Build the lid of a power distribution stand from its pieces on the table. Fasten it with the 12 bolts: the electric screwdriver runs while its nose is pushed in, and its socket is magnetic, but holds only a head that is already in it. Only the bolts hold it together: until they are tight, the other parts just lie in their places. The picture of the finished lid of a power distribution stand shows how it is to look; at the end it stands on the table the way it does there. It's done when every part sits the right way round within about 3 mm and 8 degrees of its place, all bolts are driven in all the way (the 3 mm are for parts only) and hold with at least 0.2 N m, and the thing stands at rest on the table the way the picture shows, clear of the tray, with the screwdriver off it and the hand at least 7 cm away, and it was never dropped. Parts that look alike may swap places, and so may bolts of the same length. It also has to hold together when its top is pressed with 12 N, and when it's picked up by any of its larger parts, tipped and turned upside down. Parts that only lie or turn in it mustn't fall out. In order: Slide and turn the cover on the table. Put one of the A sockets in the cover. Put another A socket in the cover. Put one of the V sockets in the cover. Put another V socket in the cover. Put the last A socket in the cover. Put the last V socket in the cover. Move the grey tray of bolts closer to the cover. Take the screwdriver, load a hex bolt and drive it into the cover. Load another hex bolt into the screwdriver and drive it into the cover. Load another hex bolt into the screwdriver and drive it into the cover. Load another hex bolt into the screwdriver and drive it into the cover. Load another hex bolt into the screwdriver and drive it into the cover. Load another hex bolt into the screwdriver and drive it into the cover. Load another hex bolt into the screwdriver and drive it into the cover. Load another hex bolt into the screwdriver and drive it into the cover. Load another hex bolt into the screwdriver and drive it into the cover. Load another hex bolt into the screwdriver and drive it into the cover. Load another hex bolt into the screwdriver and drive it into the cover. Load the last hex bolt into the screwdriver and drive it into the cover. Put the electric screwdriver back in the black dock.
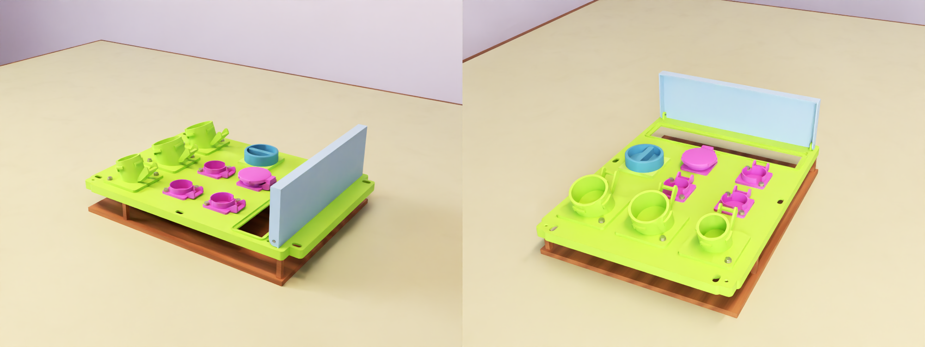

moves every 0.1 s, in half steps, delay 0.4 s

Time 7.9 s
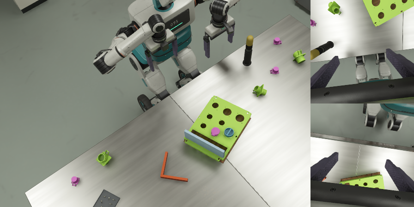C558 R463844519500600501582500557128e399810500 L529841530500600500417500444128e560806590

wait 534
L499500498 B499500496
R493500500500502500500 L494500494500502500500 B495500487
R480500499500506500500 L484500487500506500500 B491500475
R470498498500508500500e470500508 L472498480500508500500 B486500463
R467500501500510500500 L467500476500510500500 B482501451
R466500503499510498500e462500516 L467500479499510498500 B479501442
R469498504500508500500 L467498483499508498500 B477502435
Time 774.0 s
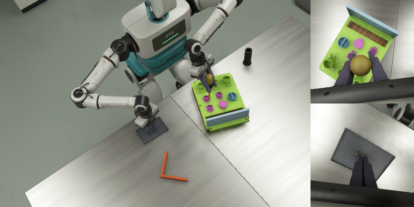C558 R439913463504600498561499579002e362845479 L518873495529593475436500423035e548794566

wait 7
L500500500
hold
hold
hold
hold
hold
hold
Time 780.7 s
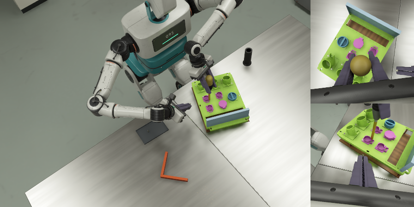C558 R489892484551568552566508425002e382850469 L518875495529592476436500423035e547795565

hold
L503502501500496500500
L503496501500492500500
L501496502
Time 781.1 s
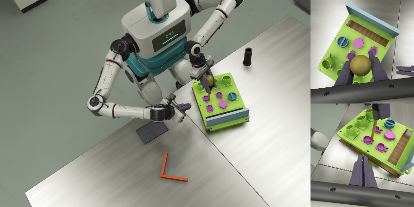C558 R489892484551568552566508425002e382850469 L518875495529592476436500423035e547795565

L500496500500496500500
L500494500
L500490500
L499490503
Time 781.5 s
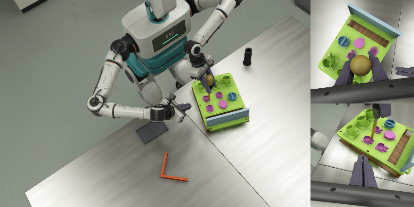C558 R489892484551568552566508425002e382850469 L518874495530593477438500421035e547794565

hold
hold
hold
hold
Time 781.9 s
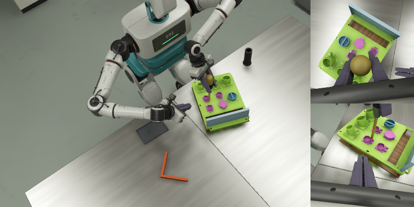C558 R489892483551568552566508425002e382850469 L518873495530593477439500420035e547794565

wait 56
L500494500
L500478500
L497464499497504502500
L491460497492512510500
L486462493487520516500
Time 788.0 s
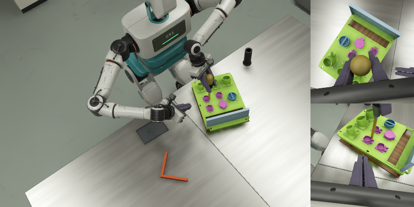C558 R489892483551568552566508425002e382850469 L518873495530593477439500420035e547794565

L476466489480528523500
L469470487473536528500
L468474485470538530500e568536558
L468476485467536527500
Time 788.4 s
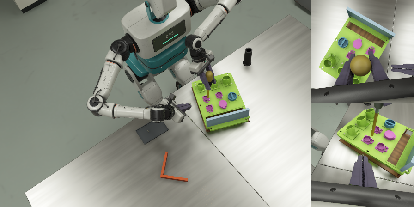C558 R489892483551568552566508425002e382850469 L517867495526593473436496423035e549793569

L471480488471530522500
L474490491477522516500
L480504492487512509500
L484514494495506503500
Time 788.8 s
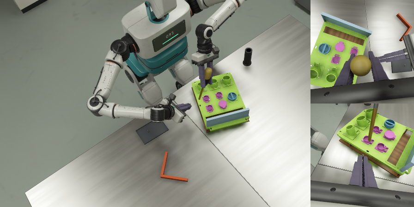C558 R489892484551568552566508425002e382850469 L511860491495586450422465448035e562798580

L491510497
hold
R500498500
hold
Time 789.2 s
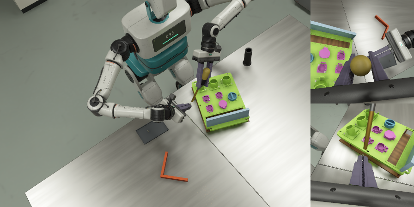C558 R489892484551568552566508425002e382850469 L505859489479577440420451466035e570806586

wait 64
R503494501497500502500
R505488504492498506500
R505486504
R505490504
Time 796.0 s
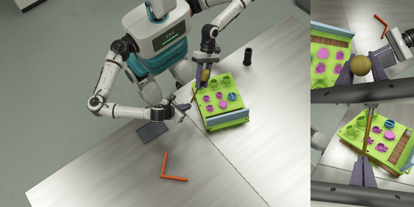C558 R489891483551568552566508425002e382850469 L505860489478577440420451466035e570806585

R503494501
hold
R501496502504492502500e520494494
R501496502509482506500
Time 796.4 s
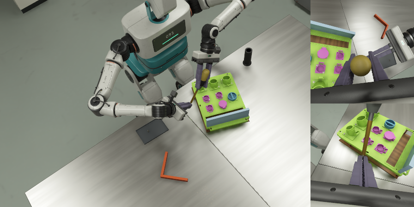C558 R490890484549571550566507426002e384849468 L505860489478577440420451466035e570806585

R504498502512476507500
R502500503510478508500
R501498502501496502500
R500498500494514494500 L500500500498500501500
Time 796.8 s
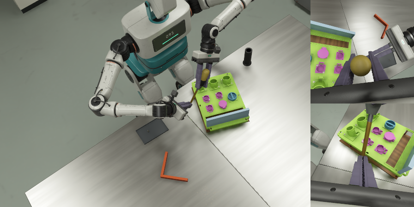C558 R490889484547571552568508427002e386848468 L505860489478577440420451466035e570806585

R498498501494514494500 L497500499
hold
hold
hold
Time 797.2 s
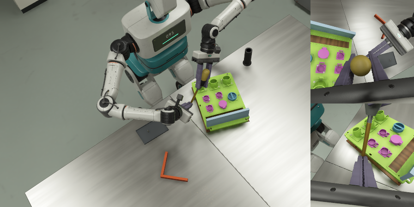C558 R490889484537570561576515437001e394848466 L505860489478577440420451466035e570806585

hold
hold
hold
hold
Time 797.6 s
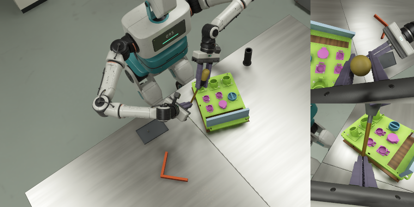C558 R490889484542571556572512432002e389848467 L505860489478577440420451466035e570806585

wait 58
R501500502502500499515
R501500502502500499512
hold
hold
L500498500
R494494492 L506490501503498498500
R486484483499502503500 L514482503506496494500
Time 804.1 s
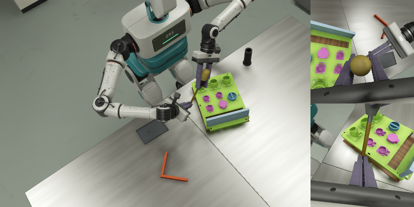C558 R490889484542571557572512432002e389848467 L505860489478577440420451466035e570806585

R472490480501514516500 L518488498514492486500
R457506483504528531500 L518504491524486474500
R442518481504544543500 L519516482530482466500
R425524478504556553500 L522522478532480462500
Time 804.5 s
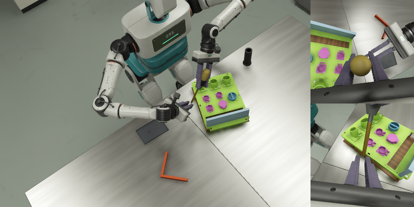C558 R489888483542570557572512432014e389848467 L506859489480578441419452465035e570806585

R420528477503562555500 L519524482527482465500
R420528474501566555500 L514528488520486472500
R418528475498568552500 L510534493511490483500e458498466
R420530477496570548500e460482519 L504538499
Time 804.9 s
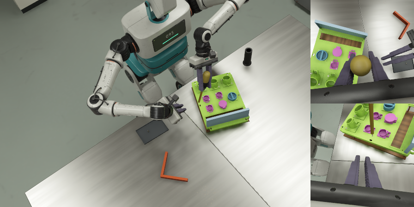C558 R481889479538578550553527419014e384844468 L509860487499588453417473451035e560798575

R421530478491574544500 L501524502
R421528478489574541500 L501508502500500500500
R420526477487576538500 L500500500
R422524473485576534500
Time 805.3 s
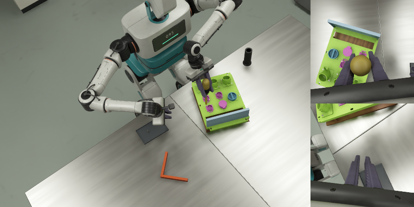C558 R463895474525590536494538408014e374840472 L513867484522592469420499440035e545795562

R431522476485568527500
R442522481486556522495
R463526488490536514500
R483530497496516508500
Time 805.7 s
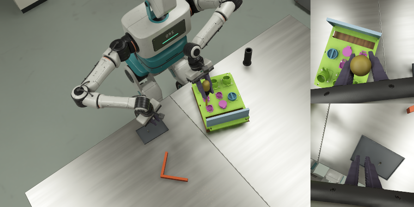C558 R443902469508598516430517431014e366838477 L513871484523592469420500440035e545796561

R494522499498506504500
hold
R501500502
R501500502
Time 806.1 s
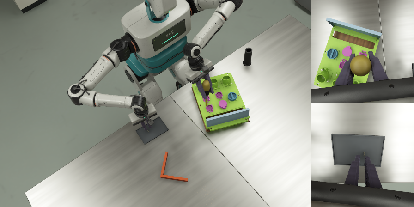C558 R432907465499600506409501459014e361839480 L513871484523592469420500440035e545796561

hold
hold
hold
hold
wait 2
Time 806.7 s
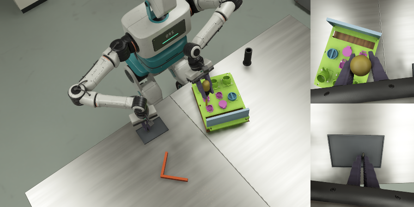C558 R432909465498600505408500461008e361840480 L513871484523592469420500440035e545796561

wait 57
R500502500
R497508499500494500500
R496516501500492500500
R497516499500494500500 L498502501
R498514501500498500492
L498502501
L498502501
L500504500
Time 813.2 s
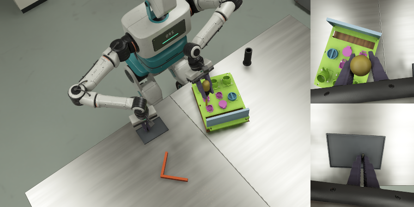C558 R431912465497600505410500457008e361840480 L513871484523592469420500440035e545796561

L500504500
hold
hold
hold
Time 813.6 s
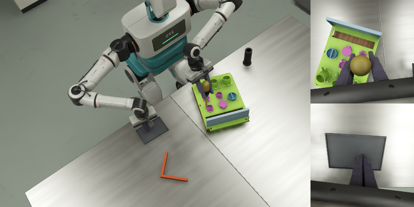C558 R431913465498600505410500457002e360841480 L513872484523592469420500440035e545796561

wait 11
R503496501502498499500 L500500500
R506480501501494497500 L500504500
R514466503502488496500 L500510500
R530466509508474490500 L498514501
R549472513514456481500 L500516500
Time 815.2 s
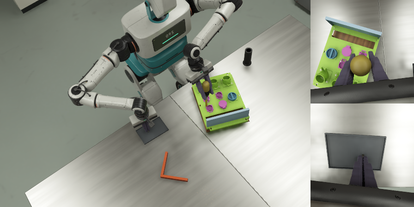C558 R431913465497600505410500457002e360841480 L513873484523592469420500440035e545796561

R566478516515442473500
R575484522514434467500e523496484 L503510501
R579486524510432462500 Le501506502
R576484524508432458500e522504486 L502512503
